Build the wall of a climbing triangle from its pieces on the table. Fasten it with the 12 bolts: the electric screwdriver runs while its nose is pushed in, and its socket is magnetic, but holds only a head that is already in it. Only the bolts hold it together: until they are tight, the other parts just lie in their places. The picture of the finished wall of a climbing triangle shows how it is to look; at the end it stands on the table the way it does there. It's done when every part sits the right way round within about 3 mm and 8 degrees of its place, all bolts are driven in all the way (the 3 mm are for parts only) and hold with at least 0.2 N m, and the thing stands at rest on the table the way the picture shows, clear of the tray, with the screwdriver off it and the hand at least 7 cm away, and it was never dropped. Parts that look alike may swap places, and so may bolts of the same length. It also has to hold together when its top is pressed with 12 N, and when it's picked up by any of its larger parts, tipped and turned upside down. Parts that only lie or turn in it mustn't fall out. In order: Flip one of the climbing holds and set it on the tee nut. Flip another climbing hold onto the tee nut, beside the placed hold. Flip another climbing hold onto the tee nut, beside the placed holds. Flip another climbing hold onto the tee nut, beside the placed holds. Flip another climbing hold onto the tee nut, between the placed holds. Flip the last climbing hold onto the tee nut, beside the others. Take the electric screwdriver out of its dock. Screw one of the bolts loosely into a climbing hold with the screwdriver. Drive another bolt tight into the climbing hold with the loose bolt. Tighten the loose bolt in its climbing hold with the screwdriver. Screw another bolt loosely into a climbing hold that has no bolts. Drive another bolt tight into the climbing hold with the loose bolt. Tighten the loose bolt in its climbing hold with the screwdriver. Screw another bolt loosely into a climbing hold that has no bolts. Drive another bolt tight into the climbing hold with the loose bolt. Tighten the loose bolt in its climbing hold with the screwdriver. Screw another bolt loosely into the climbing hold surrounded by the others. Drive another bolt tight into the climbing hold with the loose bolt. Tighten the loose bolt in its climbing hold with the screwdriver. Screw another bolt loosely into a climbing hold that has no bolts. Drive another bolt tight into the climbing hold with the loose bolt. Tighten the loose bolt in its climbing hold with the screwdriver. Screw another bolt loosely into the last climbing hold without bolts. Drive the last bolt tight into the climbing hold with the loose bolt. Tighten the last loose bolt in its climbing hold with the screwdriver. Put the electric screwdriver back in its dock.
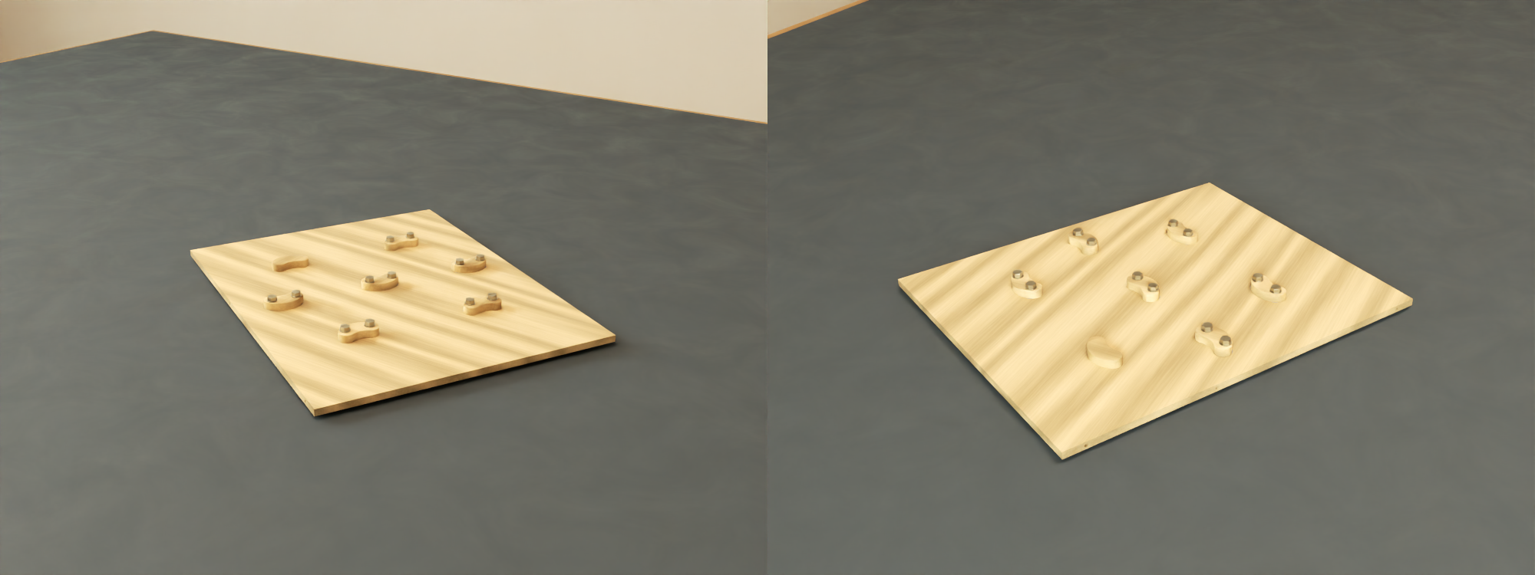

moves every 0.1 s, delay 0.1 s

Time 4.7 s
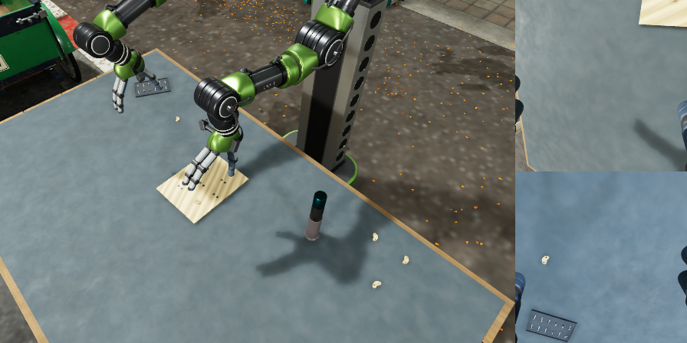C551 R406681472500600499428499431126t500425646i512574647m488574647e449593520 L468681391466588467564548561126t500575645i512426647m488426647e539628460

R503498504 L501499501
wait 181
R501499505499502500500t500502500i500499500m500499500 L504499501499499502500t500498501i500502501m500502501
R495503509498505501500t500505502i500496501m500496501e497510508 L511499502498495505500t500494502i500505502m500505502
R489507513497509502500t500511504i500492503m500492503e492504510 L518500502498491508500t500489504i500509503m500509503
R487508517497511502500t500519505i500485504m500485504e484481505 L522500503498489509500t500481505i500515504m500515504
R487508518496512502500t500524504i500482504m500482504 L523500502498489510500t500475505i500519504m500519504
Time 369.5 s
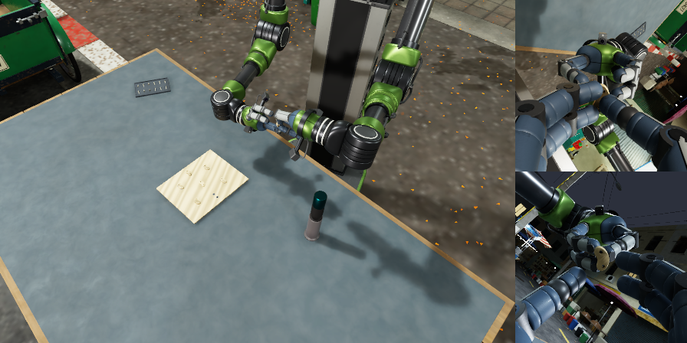C551 R509666428542442430424435508025t500479645i512520647m488521647e512669543 L514658418457557570425434508000t500507644i512492646m488491646e591652454

R504493495498502502500t500506498i500495498m500495498
R506490492498503503500t500508497i500494498m500494498
R507489491498503503500t500506498i500495499m500495499
R506490492
R505492494t500495503i500503502m500503502
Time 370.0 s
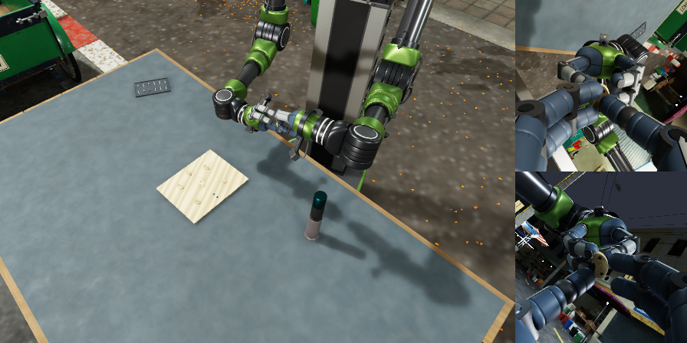C551 R510663426542442430426433512011t500487643i512514645m488514645e512669542 L514658418457557570425434508000t500507644i512492646m488491646e591652454

R503495496
hold
hold
Rt500501500i500499500m500499500
Rt500505500i500495500m500495500
hold
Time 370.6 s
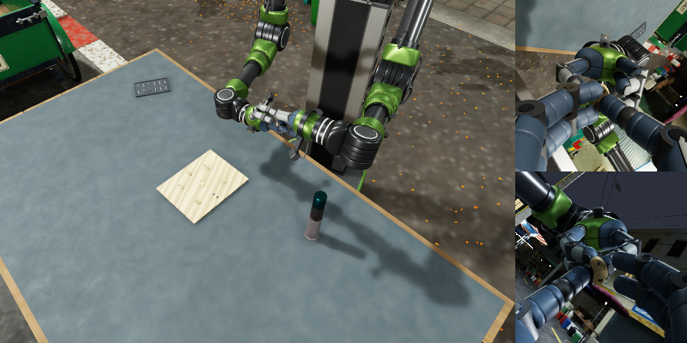C551 R511662424542442430427433512018t500482646i512517647m488517647e512669542 L514658418457557570425434508000t500507644i512492646m488491646e591652454

Rt500505500i500495500m500495500
Rt500505500i500495500m500495500
Rt500505500i500495500m500495500
Rt500505500i500495500m500495500
Rt500499500i500495500m500495500
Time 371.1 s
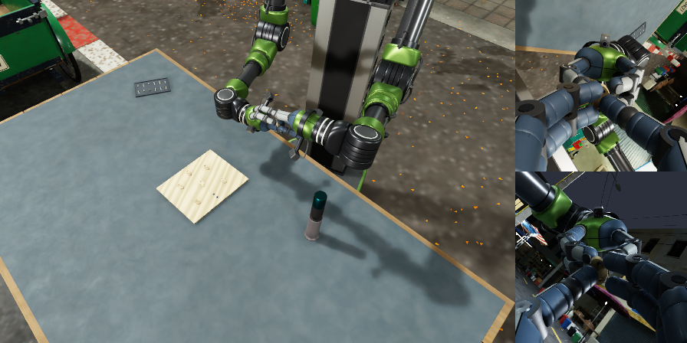C551 R511662424542442430427433512003t500489646i512510647m488510647e512669542 L514658418457557570425434508000t500507644i512493646m488492646e591652454

Rt500502499i500499499m500499499
Rt500505498i500498499m500498499
Rt500507497i500498498m500497498
Ri500497499
Rt500505498i500497499m500497499
Rm500496498
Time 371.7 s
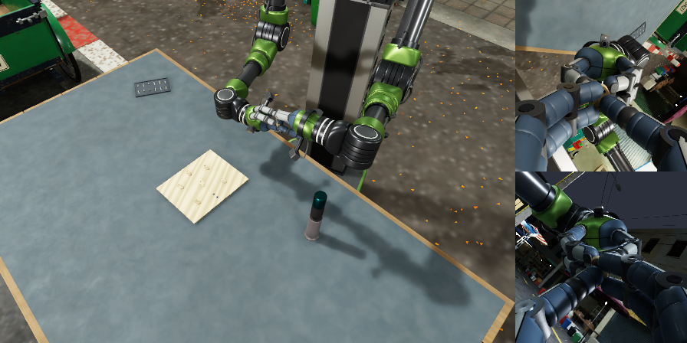C551 R511662424542442430427433512000t500493644i512506646m488507646e512669542 L514658418457557570425434508000t500507644i512493646m488492646e591652454

Rt500506497i500496498m500495498
Rt500507497i500495498
hold
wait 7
Lt500497498i500502498m500502498
Lt500503500i500496500m500496500
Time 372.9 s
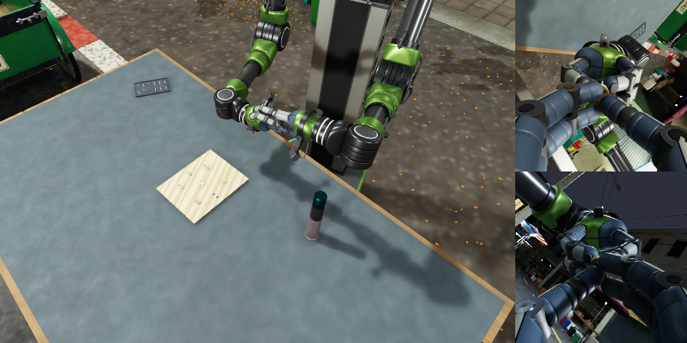C551 R511662424542442430427433512000t500493644i512506646m488507646e512669542 L514658418457557570425434508000t500508644i512493646m488492646e591652454

Lt500510501i500490501m500491501
Lt500512502i500489502m500489502
Lt500513502i500491501m500492501
Lt500506501
Lt500502500
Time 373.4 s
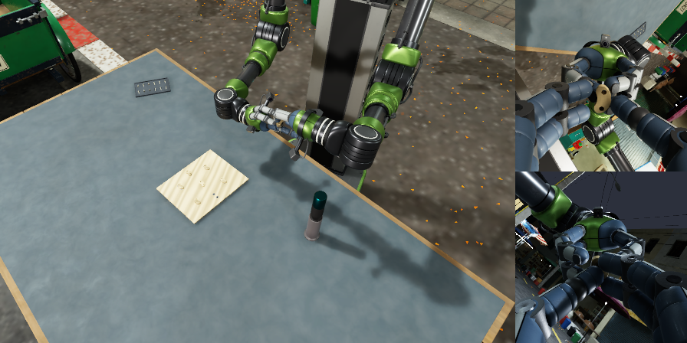C551 R511662424542442430427433512000t500493644i512506646m488507646e512669542 L514658418457557570425434508018t500518645i512483647m488483647e591652454

Lm500499500
R500501502500500501500 L503497498t500501500i500498500m500498500
R498503504500499502500 L506493492m500498500
R495505506499498504500 L511492490500499500500
R492508506498497506500 L516494491499497499500t500501500
R490510505498495510500 L524499494498494498500
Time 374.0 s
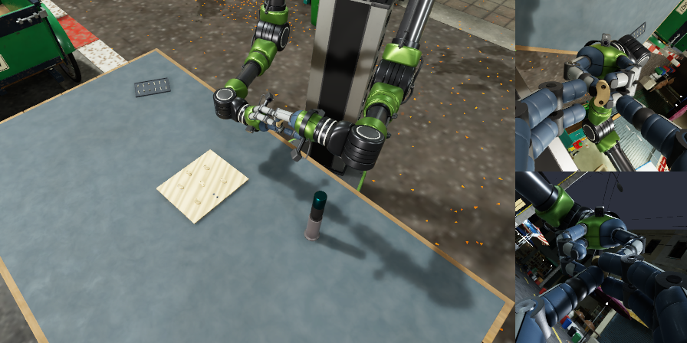C551 R510663425543442431428432512000t500493644i512506646m488507646e512669542 L515657416457557570425434508025t500521646i512479647m488480647e591652452

R488511503497493513500 L532502497497491497500
R487511502497492516500 L535504498496490497500
R487511500496491518500 L532505498496491498500
R487512499496491519500 L523504498497493498500
R486512498496490519500 L514503499
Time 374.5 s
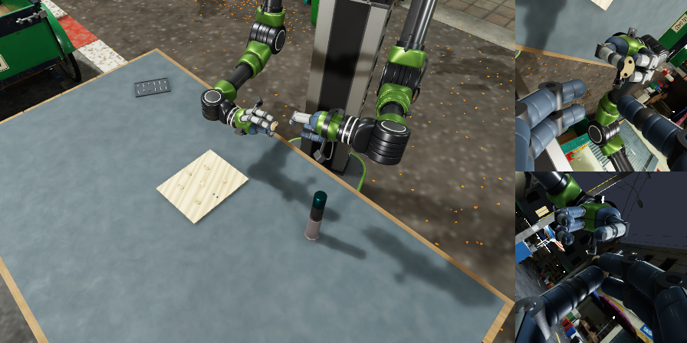C551 R506668426558449437440421509000t500493644i512506646m488507646e507668536 L526658414452561563423437502026t500522646i512479647m488479647e598656457

R486512499496490520500
R485511499496490520500
R485511499496490521500 L501499501
R485511498496490521500
R485512498496489522500
